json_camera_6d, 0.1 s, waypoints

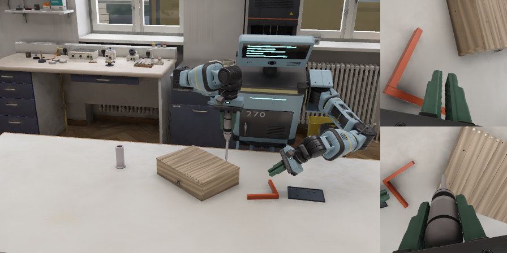R 151 -2 1595, 0 93 37, -97 -10 23, 33. L 338 190 1651, -71 54 45, -19 -76 62, 6. Base. Camera 1643, 1 -93 -37
{"right": {"position": [0.151, -0.002, 1.595], "rotation": [-0.253, 0.355, -0.900, -0.967, -0.097, 0.234], "gripper": 0.033}, "left": {"position": [0.338, 0.190, 1.651], "rotation": [-0.674, -0.358, -0.647, -0.188, -0.763, 0.618], "gripper": 0.006}, "base": [0.000, 0.000, 0.000]}

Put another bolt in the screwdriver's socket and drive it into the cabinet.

{"right": {"position": [0.051, 0.013, 1.611], "rotation": [-0.241, 0.354, -0.904, -0.970, -0.094, 0.223], "gripper": 0.000}, "left": {"position": [0.418, 0.218, 1.663], "rotation": [-0.531, 0.269, -0.804, -0.797, -0.480, 0.366], "gripper": 0.008}, "base": [0.000, 0.000, 0.000]}
